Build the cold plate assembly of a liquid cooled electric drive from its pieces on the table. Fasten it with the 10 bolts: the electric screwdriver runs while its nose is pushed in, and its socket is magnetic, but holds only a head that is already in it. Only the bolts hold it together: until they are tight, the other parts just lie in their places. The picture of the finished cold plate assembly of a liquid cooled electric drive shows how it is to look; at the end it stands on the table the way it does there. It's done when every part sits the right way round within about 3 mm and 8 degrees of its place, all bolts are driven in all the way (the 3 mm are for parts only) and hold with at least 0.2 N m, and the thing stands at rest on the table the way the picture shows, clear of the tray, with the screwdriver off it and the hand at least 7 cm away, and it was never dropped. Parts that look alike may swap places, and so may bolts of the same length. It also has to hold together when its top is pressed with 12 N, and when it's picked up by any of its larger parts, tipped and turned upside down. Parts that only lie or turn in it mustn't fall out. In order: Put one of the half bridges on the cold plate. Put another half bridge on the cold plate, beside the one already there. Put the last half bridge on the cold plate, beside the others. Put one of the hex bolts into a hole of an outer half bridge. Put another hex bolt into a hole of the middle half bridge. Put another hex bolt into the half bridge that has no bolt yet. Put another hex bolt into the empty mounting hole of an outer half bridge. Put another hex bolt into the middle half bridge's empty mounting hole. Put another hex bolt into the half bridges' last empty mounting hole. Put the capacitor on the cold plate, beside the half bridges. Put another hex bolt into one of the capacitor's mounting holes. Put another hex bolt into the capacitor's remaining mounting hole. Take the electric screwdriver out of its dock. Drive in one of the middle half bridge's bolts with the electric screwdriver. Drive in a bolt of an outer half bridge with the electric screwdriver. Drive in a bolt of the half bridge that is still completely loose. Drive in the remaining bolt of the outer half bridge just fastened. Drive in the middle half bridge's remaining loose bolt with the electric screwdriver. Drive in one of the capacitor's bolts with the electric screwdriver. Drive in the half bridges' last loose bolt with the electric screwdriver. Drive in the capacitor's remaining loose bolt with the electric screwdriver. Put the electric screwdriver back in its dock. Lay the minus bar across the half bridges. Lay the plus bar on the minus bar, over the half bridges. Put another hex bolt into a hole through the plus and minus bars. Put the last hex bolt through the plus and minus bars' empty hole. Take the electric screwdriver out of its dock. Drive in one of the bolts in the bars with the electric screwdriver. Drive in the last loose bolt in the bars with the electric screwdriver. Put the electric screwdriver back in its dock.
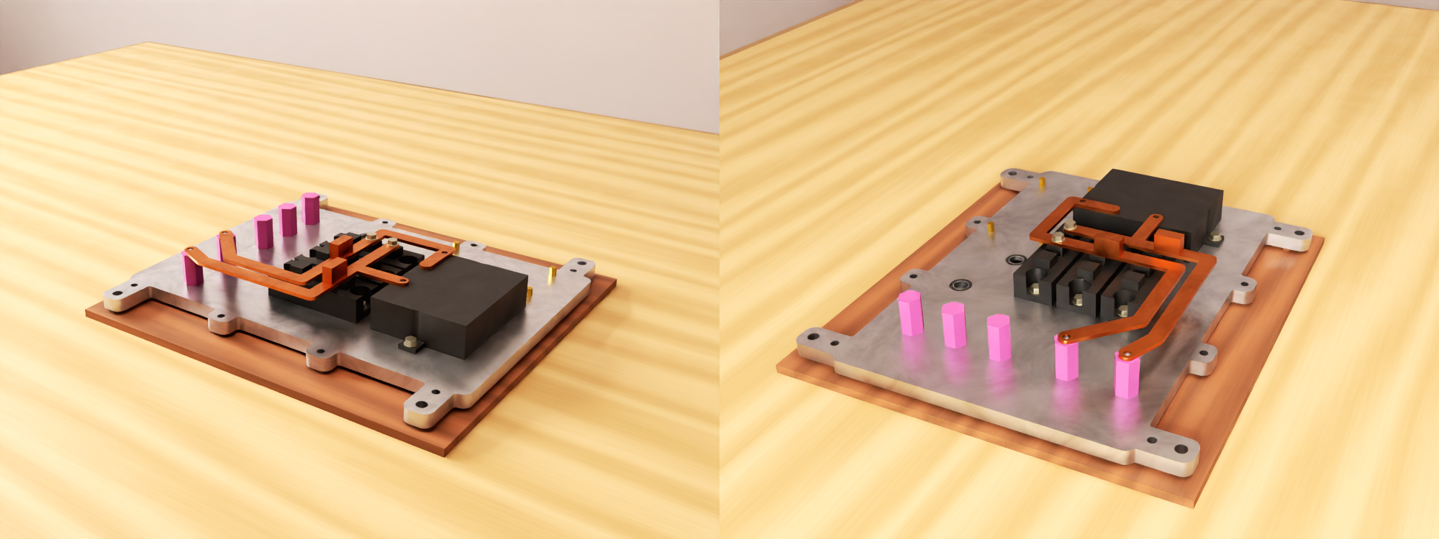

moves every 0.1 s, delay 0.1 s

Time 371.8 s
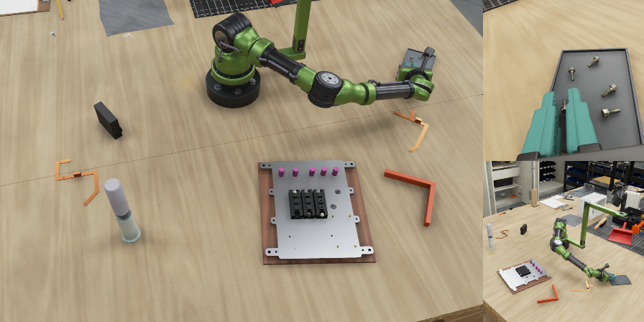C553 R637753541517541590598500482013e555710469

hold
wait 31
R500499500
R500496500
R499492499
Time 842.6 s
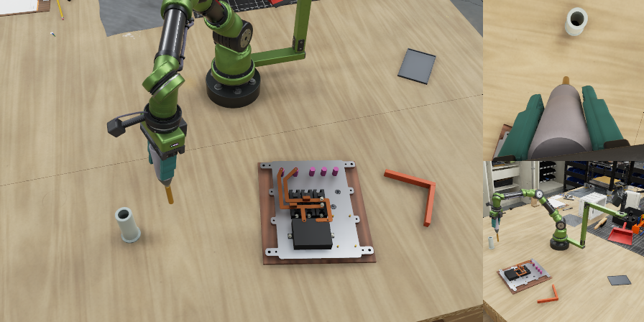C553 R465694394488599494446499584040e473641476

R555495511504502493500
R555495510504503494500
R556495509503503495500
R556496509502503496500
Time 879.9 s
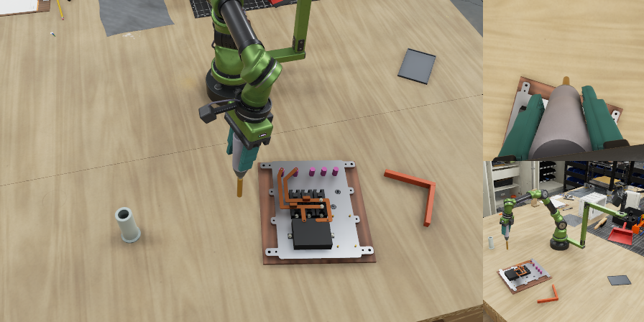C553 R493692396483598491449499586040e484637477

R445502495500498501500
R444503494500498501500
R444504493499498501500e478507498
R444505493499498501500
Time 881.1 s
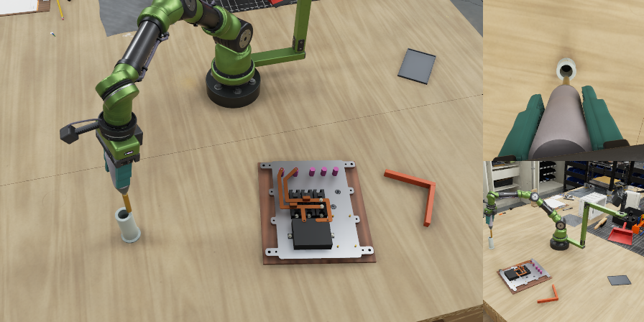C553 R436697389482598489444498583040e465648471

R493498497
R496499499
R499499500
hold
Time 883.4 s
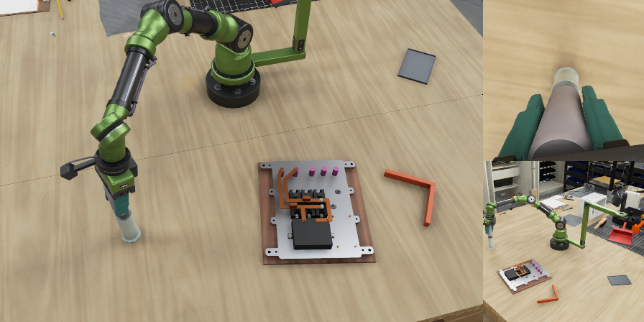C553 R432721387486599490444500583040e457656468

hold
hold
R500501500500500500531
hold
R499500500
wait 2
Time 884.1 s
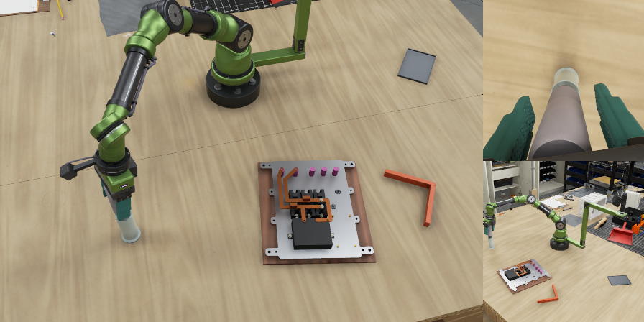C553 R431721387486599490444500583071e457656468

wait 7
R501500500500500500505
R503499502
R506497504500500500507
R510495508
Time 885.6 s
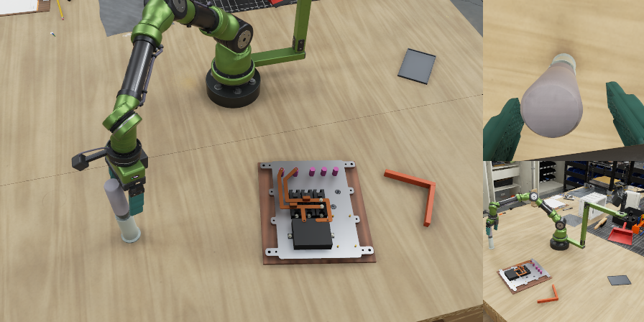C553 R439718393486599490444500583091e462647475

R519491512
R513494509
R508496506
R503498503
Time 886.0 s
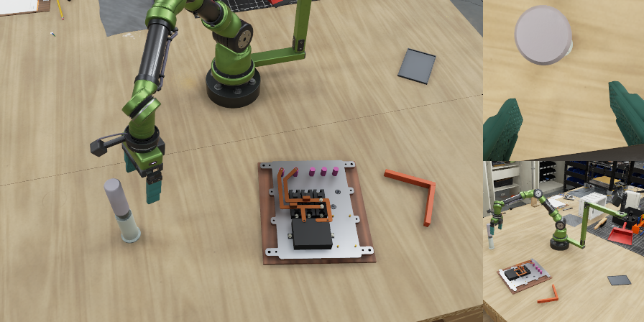C553 R446715397486598490444500583092e465642478

R501499501
hold
hold
R500500500
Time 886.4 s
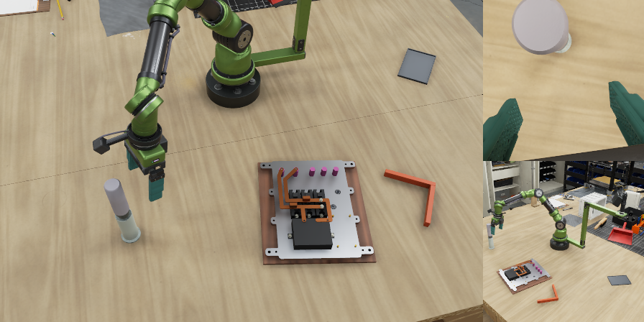C553 R447714398486599490444500583092e466642479

hold
hold
hold
hold
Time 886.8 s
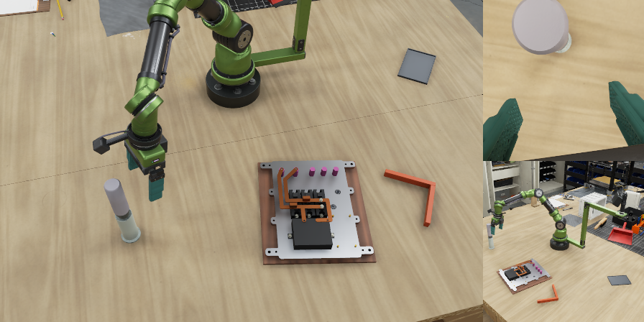C553 R447714398486599490444500583092e466642479

hold
hold
hold
hold
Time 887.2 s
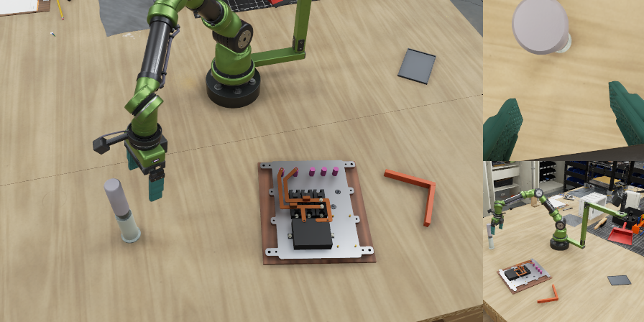C553 R447714398486599490444500583092e466642479

done
